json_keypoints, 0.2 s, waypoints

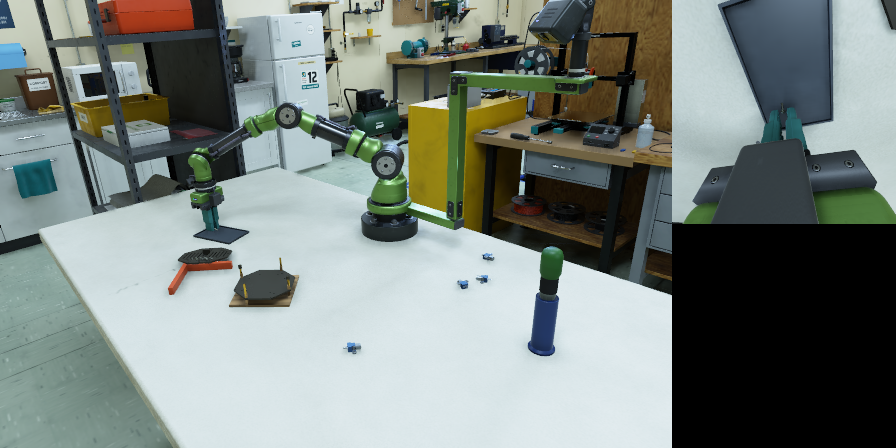R 382 -418 16, -1 -1 -100, 95 31 -1, 11. Camera 946 965 590, -56 -73 -38, -77 63 -6
{"arm": {"points": [382.8, -416.7, 135.7, 367.5, -422.4, 15.9, 396.7, -412.7, 15.6]}}

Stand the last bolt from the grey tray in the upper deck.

{"arm": {"points": [383.3, -415.8, 135.8, 369.9, -420.8, 15.9, 395.4, -412.4, 15.8]}}
